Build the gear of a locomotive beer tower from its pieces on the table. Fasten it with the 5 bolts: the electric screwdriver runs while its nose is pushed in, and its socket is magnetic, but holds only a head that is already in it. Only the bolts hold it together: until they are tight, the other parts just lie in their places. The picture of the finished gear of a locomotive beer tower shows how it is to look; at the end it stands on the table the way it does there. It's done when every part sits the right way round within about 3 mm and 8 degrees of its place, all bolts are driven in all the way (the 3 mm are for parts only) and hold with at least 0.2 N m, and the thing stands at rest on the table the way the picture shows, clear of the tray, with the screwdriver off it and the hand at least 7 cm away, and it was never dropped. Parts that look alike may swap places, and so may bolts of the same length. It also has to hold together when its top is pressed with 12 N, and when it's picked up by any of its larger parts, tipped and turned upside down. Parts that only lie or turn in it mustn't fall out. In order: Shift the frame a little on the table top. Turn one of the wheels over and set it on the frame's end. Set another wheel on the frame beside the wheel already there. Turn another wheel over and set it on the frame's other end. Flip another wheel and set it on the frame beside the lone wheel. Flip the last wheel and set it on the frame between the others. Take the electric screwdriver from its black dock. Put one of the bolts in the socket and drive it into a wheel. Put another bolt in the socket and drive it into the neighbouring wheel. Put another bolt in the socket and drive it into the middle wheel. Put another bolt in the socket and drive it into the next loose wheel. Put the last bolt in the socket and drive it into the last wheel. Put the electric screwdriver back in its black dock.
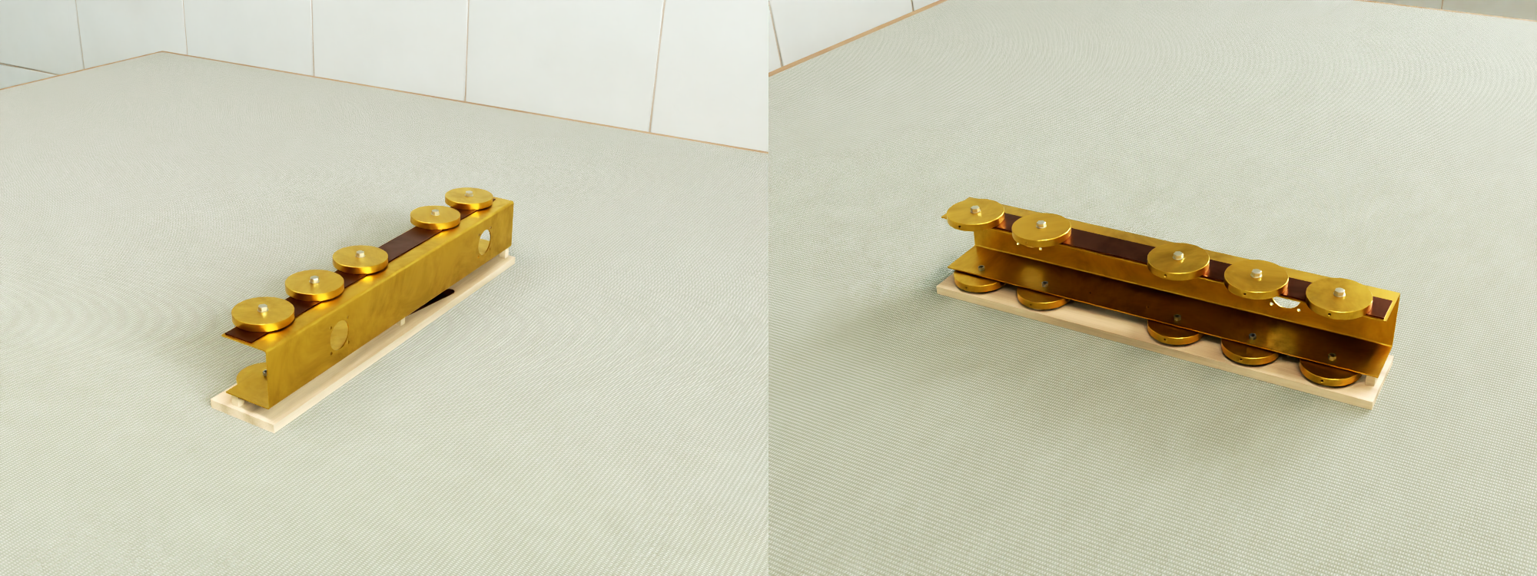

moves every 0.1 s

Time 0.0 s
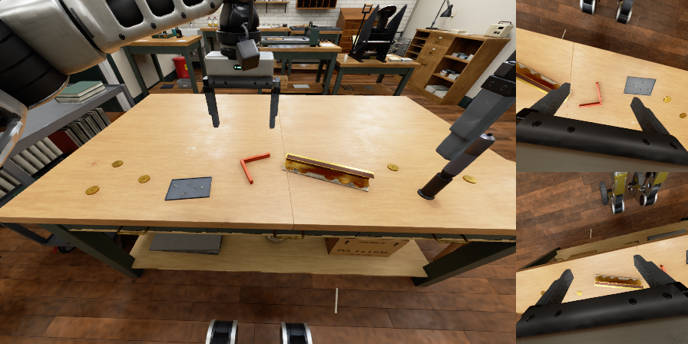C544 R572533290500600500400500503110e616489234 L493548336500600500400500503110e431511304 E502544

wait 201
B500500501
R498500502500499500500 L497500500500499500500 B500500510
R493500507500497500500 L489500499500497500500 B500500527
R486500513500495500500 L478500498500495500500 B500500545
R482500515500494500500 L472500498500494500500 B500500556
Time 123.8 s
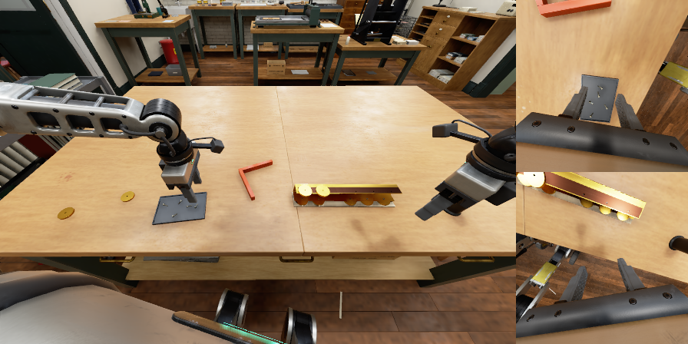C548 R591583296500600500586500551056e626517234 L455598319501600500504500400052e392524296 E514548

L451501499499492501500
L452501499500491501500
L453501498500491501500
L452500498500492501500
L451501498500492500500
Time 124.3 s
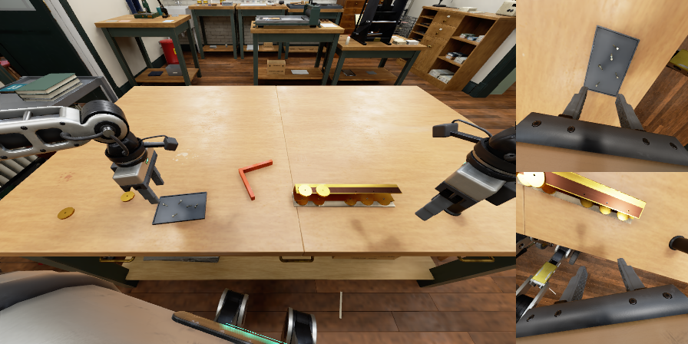C548 R591583296500600500586500551056e626517234 L429599319500600500519500402052e377530273 E514548

L450503497500491500500
L450504497500491501504e491515461
L451503497500492501500
L451502497500492500500
L450501497500491500500e499509473
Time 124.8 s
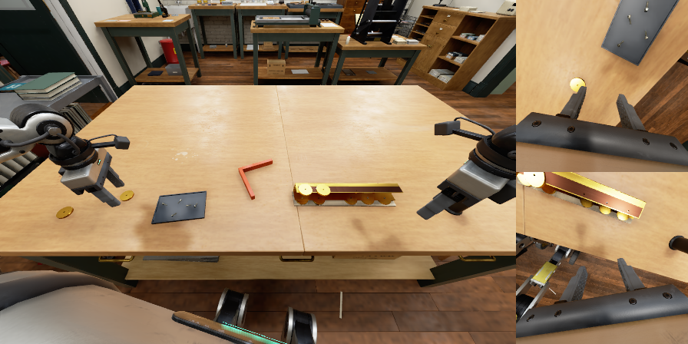C548 R591581296500600500586500551056e626517234 L402599317500600500535500406056e373536253 E514548

L450502497500491501500
L451502498500492501500
L451503498500492501500e500505488
L452501499500491500500
L452501498500491500500
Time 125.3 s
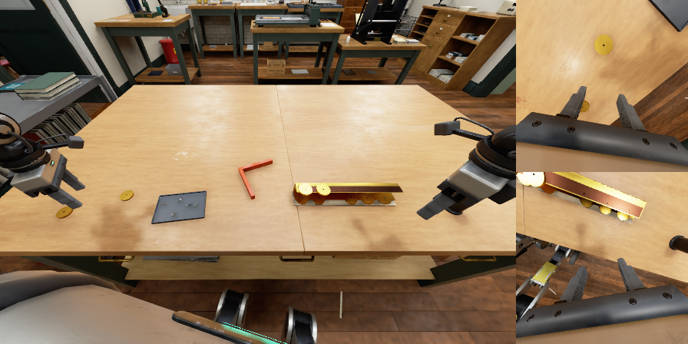C548 R591581296500600500586500551056e626517234 L376600316501600500549499413056e373539244 E514548

L454502499500492501500e501501499
L458507499500493501500
L467512498500495500500
L477518497500496501500
L487520500
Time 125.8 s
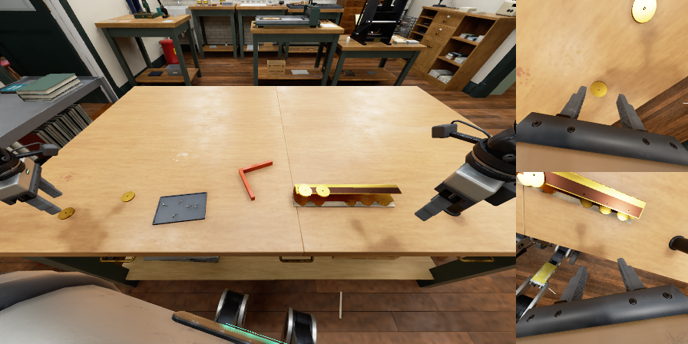C548 R591583296500600501586500551056e626517234 L358607315500600499558500419056e373540245 E514548

L495519501
L499515501e500503503
L500510500
hold
hold
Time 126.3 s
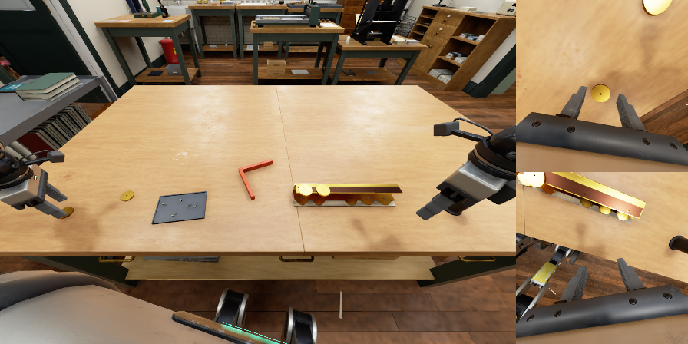C548 R591582296500600500586500551056e626517234 L358612315500600500558500419056e373540247 E514548

hold
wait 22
L500501500
L498502499
L497505498500500500503
L496508497
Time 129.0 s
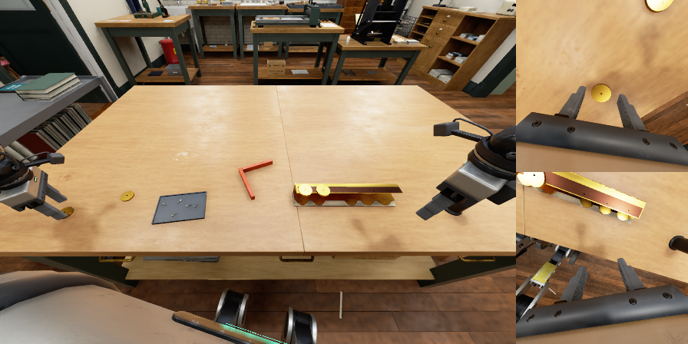C548 R591582296500600500586500551056e626517234 L357614315500600500558500419059e373540247 E514548

L496510498500500500494
L497510499
L498510499
L500507500
L500504500
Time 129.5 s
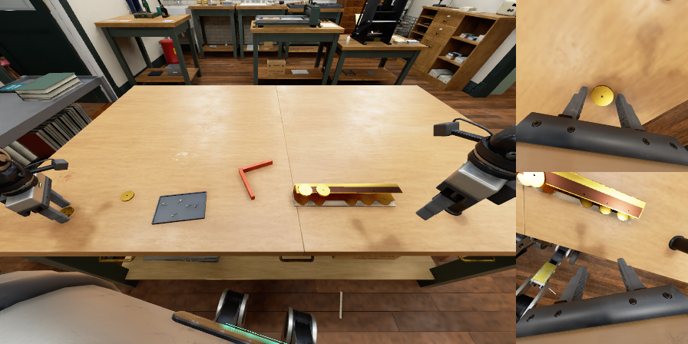C548 R591582296500600500586500551056e626517234 L356618314500600500558500419052e373539248 E514548

hold
hold
L500501500500500500460
L500501500500500500460
L500501500500500500490
L500501500500500500490
L500501500500500500490
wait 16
R498500501500500501500 L500499500
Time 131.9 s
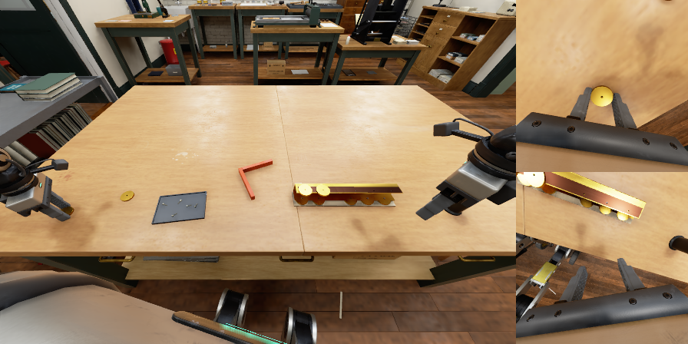C548 R591582296500600500586500551056e626517234 L356618314500600500558500419038e373539248 E514548

R493499502501499504500 L499495499
R486498504503497509500 L499487499
R476497507505495515500 L500476499
R468496510506493520500 L502468499e500502491
R461494512508491525500e502506497 L505463499499499499500
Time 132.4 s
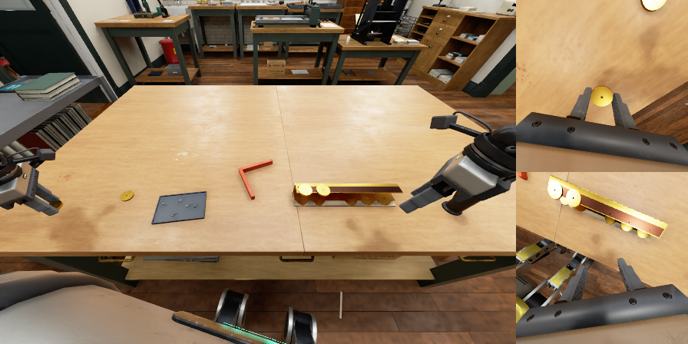C548 R579580300475597507579516559056e627518233 L356607314500600500558500419038e373539245 E514548

R457493512511490528500 L512464500499498496500e501501496
R456491513512491528500 L523470502498496494500
R455490513513492528500 L535479502497494491500
R455489513514492529500 L546486502496493489500e500501505
R456490513515493529500 L552491502495492487500
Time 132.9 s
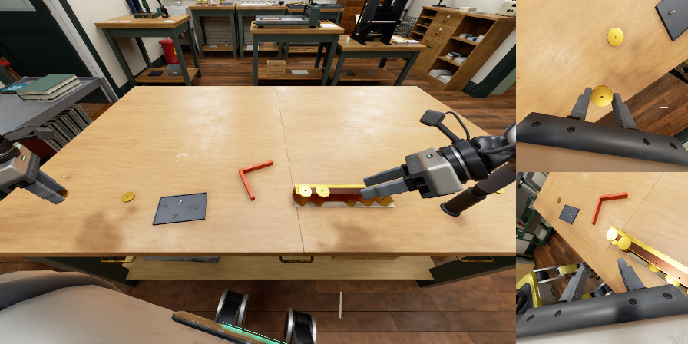C548 R556577307429568519554535577056e628526233 L373596314515599496565487425038e373541245 E514548

R457490514515494528500 L554492503495492486500
R457489514516494528500 L553493502494491486500e499501507
R458488513517495528500e495535516 L553492500494491486500
R461488512516497527500 L553491499494492486500
R466488511515499524500 L553489500494492486500
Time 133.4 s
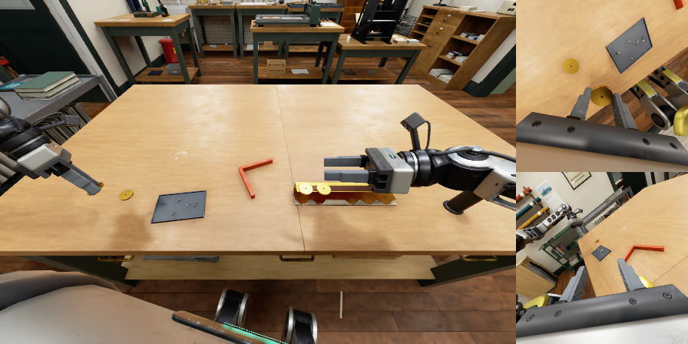C548 R534568314405520524529531590056e625539241 L402589315539591490570463438038e373539248 E514548

R474492509512499519500 L553491500493492487500
R482494506508499513500 L553493501492492487500
R489496503505500508500 L553493502492493486500
L554491502492493486500
R499500500501500501500 L555489502492493487500
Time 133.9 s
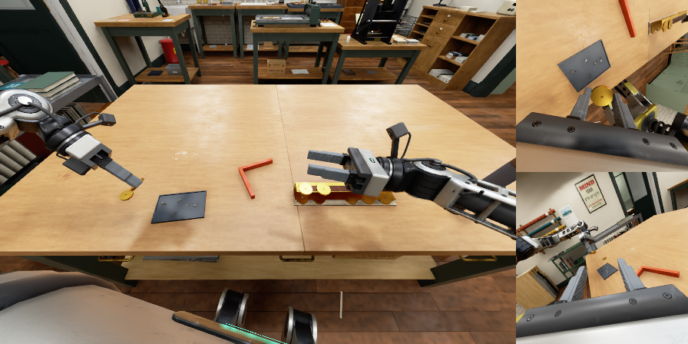C548 R527566316403501525524526594056e622551245 L430584315561578484565439455038e373536255 E514548

L554490502491493487500
L552492502491493487500
L552493502491493487500e505489524
L553493502490494487500
L553492502490494488500
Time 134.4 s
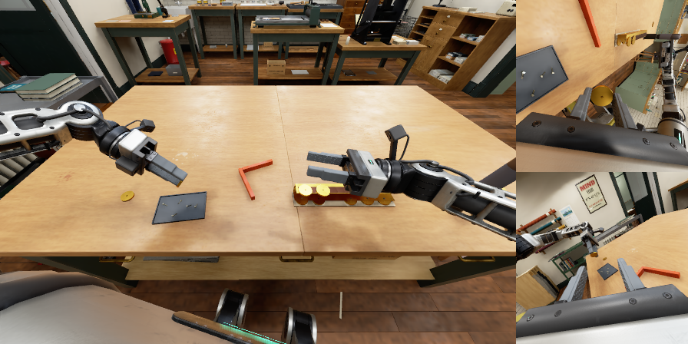C548 R527567316403500524524525594056e621551245 L458581315579558479553419475038e375532267 E514548

R500501500 L553492502490494488500
L553490501490495488500
L553490501489496487500e516494535
L552490503489496487500
L551491504489496488500
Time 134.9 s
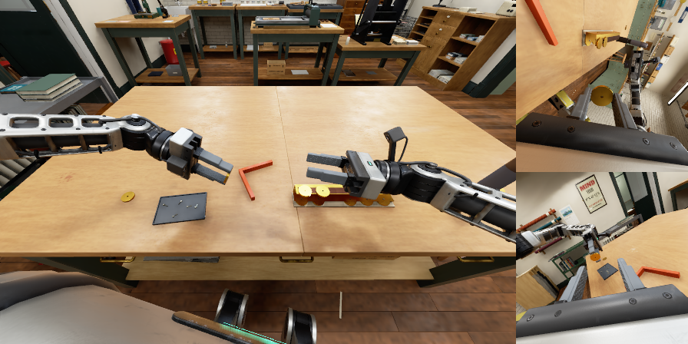C548 R527568316403500525524525594056e621552245 L486576316591534475535406496038e383531285 E514548

L550490504489496488500
L550489504489496488500
L551489504489497488500e529514531
L549490504489498489500
L545491502490498490500
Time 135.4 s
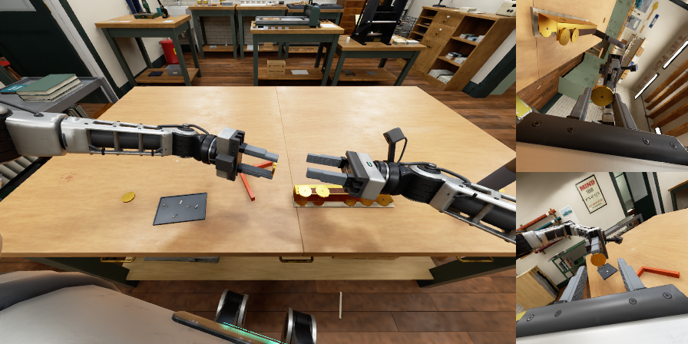C548 R527569316403500525524525594056e621552245 L513571317596510474515403518038e397537302 E514548

L537493502492498491500
L525495502495498494500
L515497502497499497500
hold
hold
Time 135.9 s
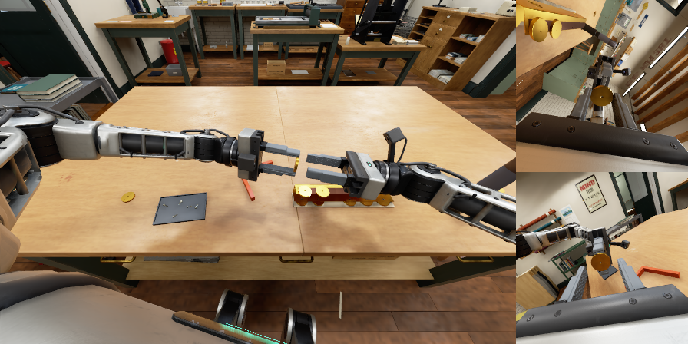C548 R527569316403500524524525594056e621552245 L522569317597500475507403525038e406544307 E514548

hold
L500500500500500499500
hold
hold
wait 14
R499500500
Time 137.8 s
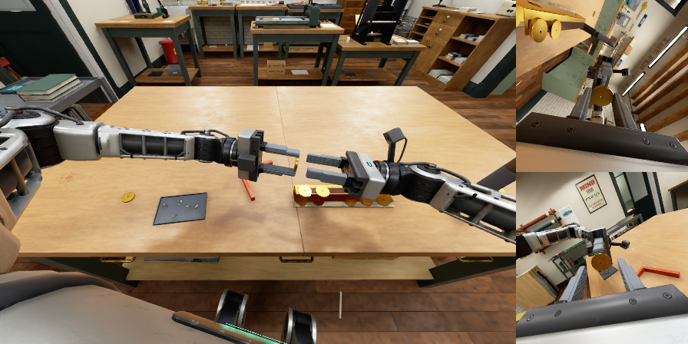C548 R527569316403500525524525594056e621552245 L522569317597500475506403525038e406545307 E514548

R497500500
R495500500
R492500501
R490500501500500500497
R489500501500500500507
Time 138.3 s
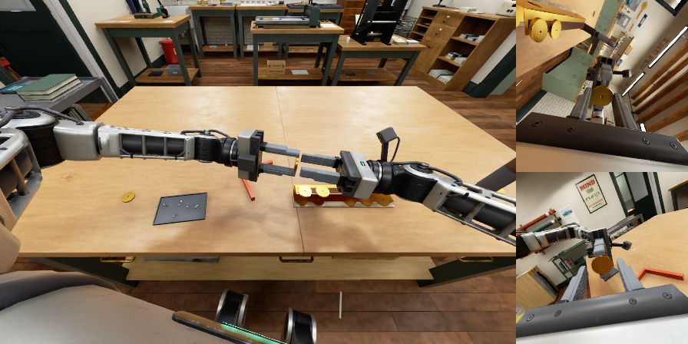C548 R523568317403500525524525594053e620553247 L522569317597500475506403525038e406545307 E514548

R491500502
R494500502
R497500501
hold
R499500500
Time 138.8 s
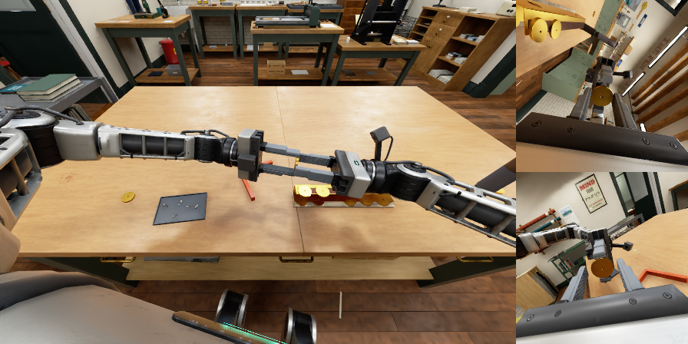C548 R521569317403500525524525594053e619554249 L522569317597500475506403525038e406545307 E514548

R500500500500500500460
R500500500500500500460
R500500500500500500460
R500500500
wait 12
L500500500500500500518
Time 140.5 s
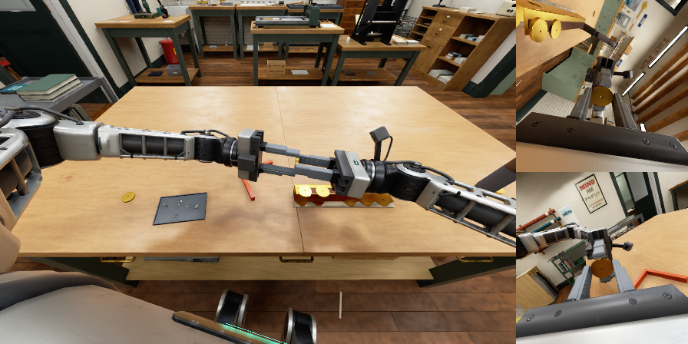C548 R521569317403500525524525594038e619554249 L522569317597500475506403525043e406545307 E514548

hold
hold
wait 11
L498500501
R501500500 L493500502
R502500499 L485500504500500501500
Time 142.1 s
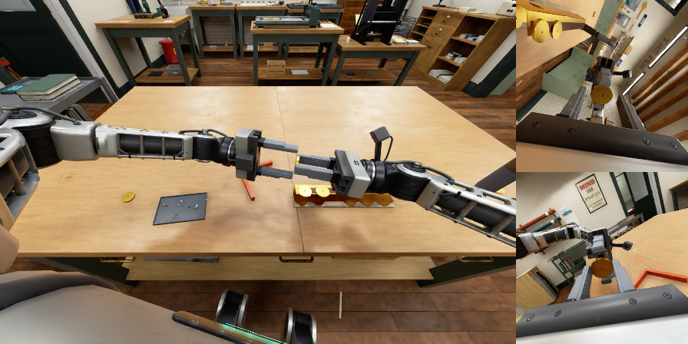C548 R521569317403500524524525594038e619554249 L520569318597500475506403525056e405544306 E514548

R504500499 L476501506500500502500
R507500499499500499500 L469503507501500504500
R511502500498500497500 L464505509503500510500
R518506500495500493500 L462506509504500516500
R527510501491501487500 L461509508506500523500
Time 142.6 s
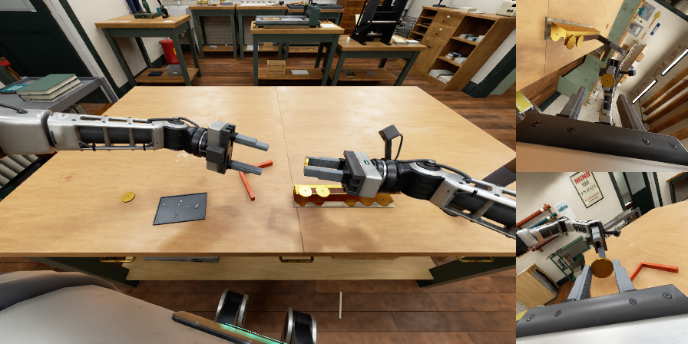C548 R528570317403509524526529592038e621550247 L502571322595519476524405521056e395536299 E514548

R534514502488501481500 L461512507507500528500
R541517502485502477500 L461512506507501531500
R547519502484503474500e506459496 L460513507507501532500
R549520502483505473500 L460513507508500533500e494481490
R550521502484506472500 L459512507508500533500e495491492
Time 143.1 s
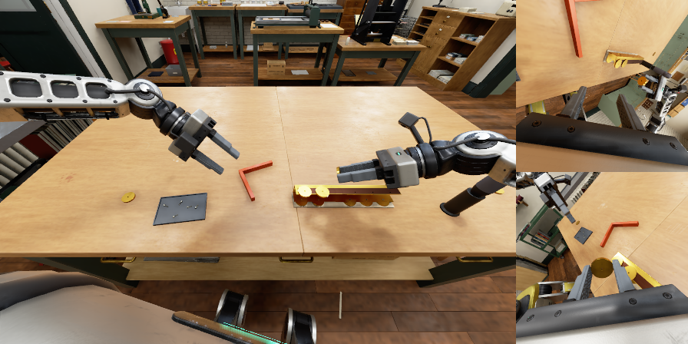C548 R551580318419555521547537580038e625531244 L481578326569570482572431509056e389521292 E514548

R551522502484507472500 L458511508508500533500
R552521503485507472500 L457509509508500533500e502489500
R553520502486508471500 L457509509508500533500
R553518502487509471500 L459509509508501531500
R553517501488510471500e492486513 L463506507507501528500e506493506
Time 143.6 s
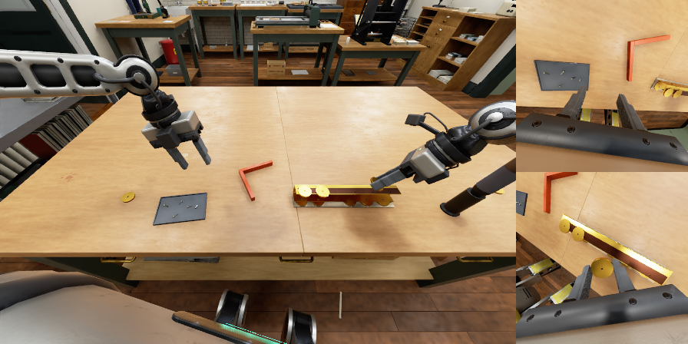C548 R580590319461591511575524562038e623519247 L458583330520598495598481502056e389516292 E514548

R550516501489509472500e493495514 L470504505505500522500
R545516502491508474500 L480503503504500515500e503501504
R537517502493507479500e494504514 L488501502502501509500
R526516502495505485500
R516515501497503491500 L499500501
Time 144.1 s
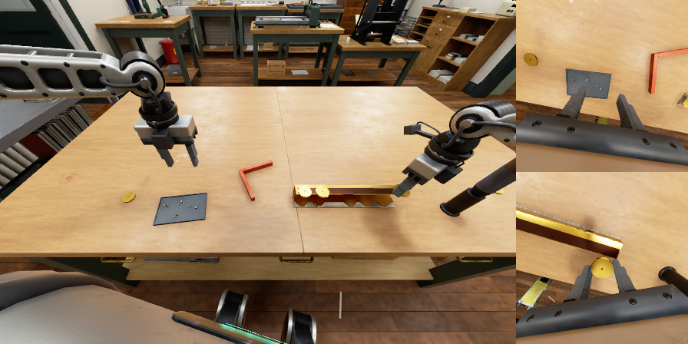C548 R600599320498600501587501549038e619519254 L450584331500600500600500501056e391516293 E514548

R506512500 L500500500500500501500
R501508500
hold
hold
hold
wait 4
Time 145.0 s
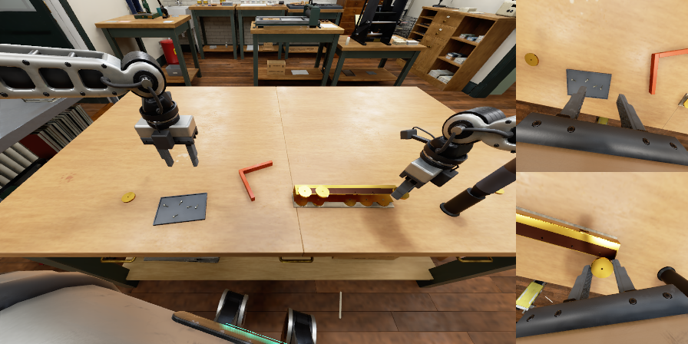C548 R601602320500600500587500549038e619520255 L450584331499600500600501501056e391516293 E514548

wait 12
R499500502
R498501504
R497503507
R496504509
R496505508
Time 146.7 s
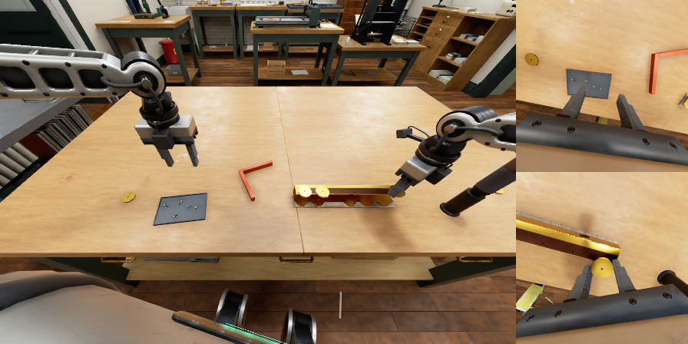C548 R600603322500600500587500549038e617520258 L450584331499600500600501501056e391516293 E514548

R497506506
R498506503
R499505501
R500504500
hold
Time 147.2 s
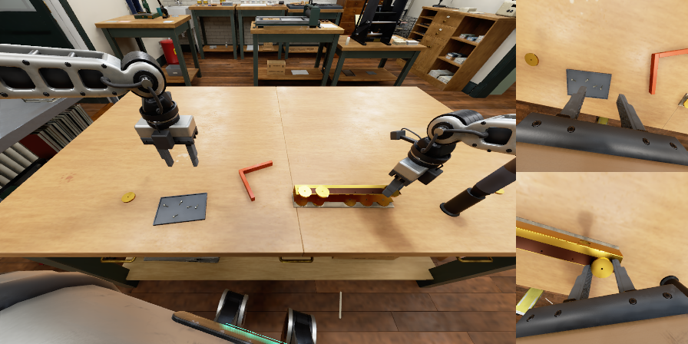C548 R599605324500600500587500549038e616522260 L450584331499600500600501501056e391516293 E514548

R500501500
R500500500500500500514
R500500500500500500506
hold
hold
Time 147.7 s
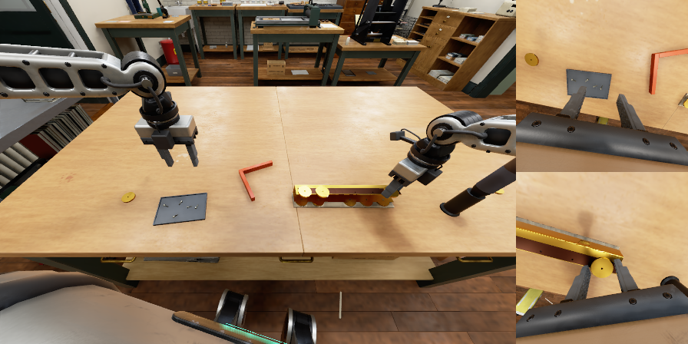C548 R599606324500600500587500549044e616522260 L450584331499600500600501501056e391516293 E514548

hold
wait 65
R500498500 L497502500500501500500
R500495500 L492504500500504500500
R499489499 L482507499500508500500
R499484498500500500505 L472509499500512500500
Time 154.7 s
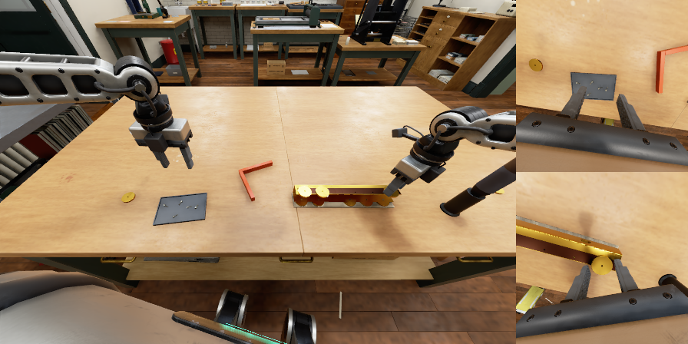C548 R598603324500600500587500549045e616521260 L445586331499600500600501493056e389518291 E514548

R499480493 L463512499500516499500
R498477487 L456515498500518500500e478524470
R495477478 L453516498500519500500
R493480470500500500504 L452516498500520500500
R492483465 L453516499500521500500
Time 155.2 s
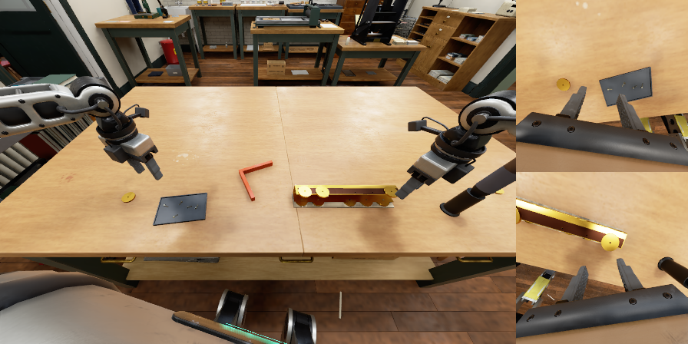C548 R596591313500600501587499549053e621516250 L421594330500600499592499460056e378528276 E514548

R491484463 L454516500500521501500
R491486467 L456517500501520501500
R492487471499500500503 L457517499501519500500
R494490478 L463519499500517500500
R496493486 L471522499500513500500
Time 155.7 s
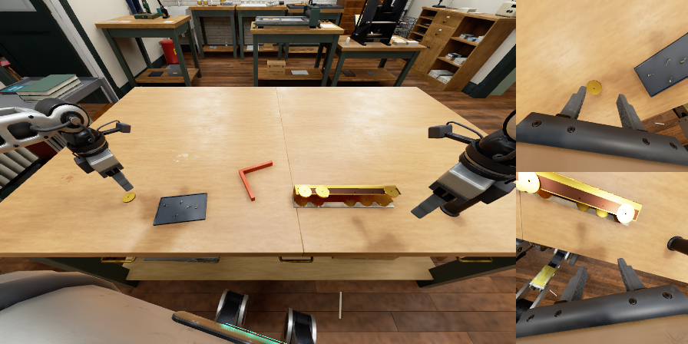C548 R592584298500600501587499549056e626516236 L400604330500600500573500431056e375533265 E514548

R498496493 L482524500500509501500
L491525500
R500500499 L497520500
L499513500500500500500
L500507501
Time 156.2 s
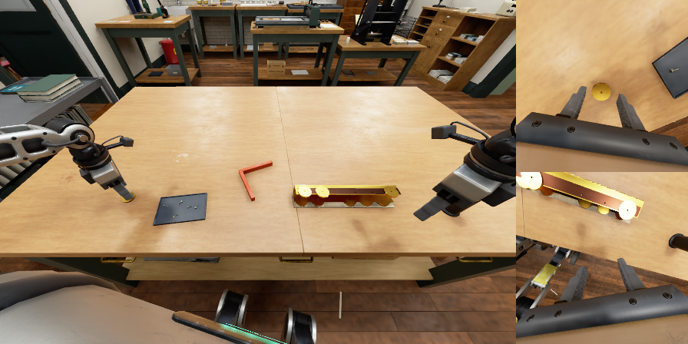C548 R592584297500600500587500549056e626516234 L396614330500600499569500427056e375533266 E514548

hold
hold
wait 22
L499501499
L498503498500500500503
L497507497
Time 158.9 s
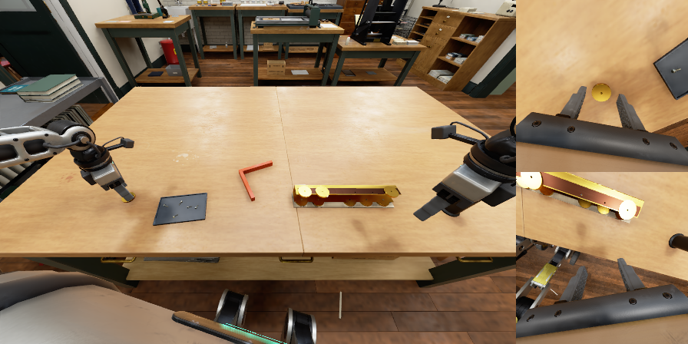C548 R592584297500600500587500549056e626516235 L396615330500600500569500427056e375533266 E514548

L497510497500500500497
L498511498
L500510500500500500496
L500507500
L500505500
